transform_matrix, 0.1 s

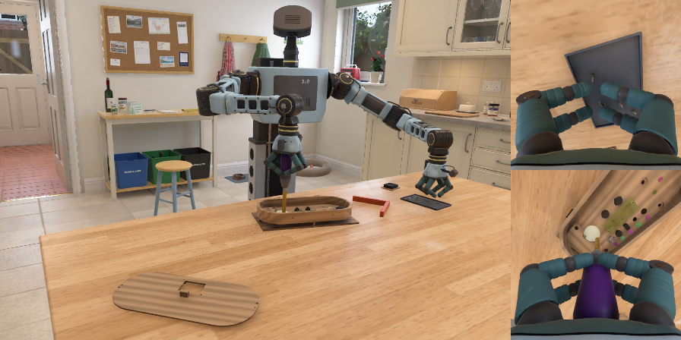R 539 -218 905, 0 -2 -100, 76 65 -1, 4, tips 19 -10 107, 19 10 107, -19 12 107, -19 -12 107. L 521 390 779, 2 0 -100, 1 -100 0, 9, tips 19 12 109, 19 -12 109, -19 -12 109, -19 12 109. Base. Camera 1621 -702 1228, -91 32 -25, 33 94 2
right matrix: -0.646 0.763 -0.003 0.539 0.763 0.646 -0.019 -0.218 -0.013 -0.014 -1.000 0.905; gripper: 0.004; thumb: 0.019 -0.010 0.107; index: 0.019 0.010 0.107; middle: -0.019 0.012 0.107; ring: -0.019 -0.012 0.107
left matrix: 1.000 0.010 0.022 0.521 0.010 -1.000 0.001 0.390 0.022 -0.001 -1.000 0.779; gripper: 0.009; thumb: 0.019 0.012 0.109; index: 0.019 -0.012 0.109; middle: -0.019 -0.012 0.109; ring: -0.019 0.012 0.109
base: 0.000 0.000 0.000

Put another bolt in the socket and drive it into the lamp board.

right matrix: -0.646 0.764 -0.001 0.538 0.763 0.646 -0.019 -0.218 -0.014 -0.013 -1.000 0.907; gripper: 0.000; thumb: 0.019 -0.001 0.100; index: 0.019 -0.002 0.097; middle: -0.019 -0.003 0.095; ring: -0.019 0.002 0.095
left matrix: 1.000 0.010 0.023 0.520 0.010 -1.000 0.001 0.390 0.023 -0.001 -1.000 0.779; gripper: 0.008; thumb: 0.019 0.012 0.110; index: 0.019 -0.013 0.109
